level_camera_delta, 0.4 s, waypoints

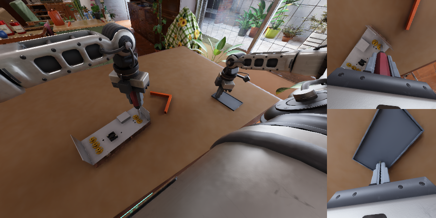R 321 441 477, 0 100 0, -7 0 -100, 2. L -105 302 293, 0 100 0, 96 0 -28, 28. Base. Head -33 50. Camera 456, 0 76 64, 100 0 0

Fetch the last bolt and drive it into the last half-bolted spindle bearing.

R497491498499496501499 L500506500500500500472 B500500500 E501500
